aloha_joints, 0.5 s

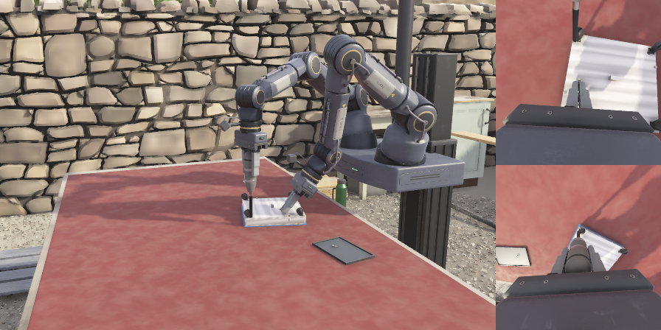R joints -37 76 -11 39 -6 75 18, 575 132 179, 1 1 -100, 30 -95 -1, 36. L joints -2 56 -1 126 16 -39 150, 465 136 44, 59 -10 -80, -16 -99 1, 2. Torso joints 545. Base. Camera 980 1454 531, -28 -93 -24, -96 29 -2
[-0.030, 0.969, -0.026, 2.195, 0.284, -0.685, 2.612, 0.02, -0.638, 1.331, -0.187, 0.684, -0.111, 1.311, 0.307, 0.33, 0.545, 0.000, 0.000, 0.000]

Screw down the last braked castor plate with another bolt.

[-0.028, 0.975, -0.026, 2.191, 0.283, -0.682, 2.611, 0.00, -0.650, 1.296, -0.186, 0.639, -0.113, 1.393, 0.305, 0.00, 0.545, 0.000, 0.000, 0.000]
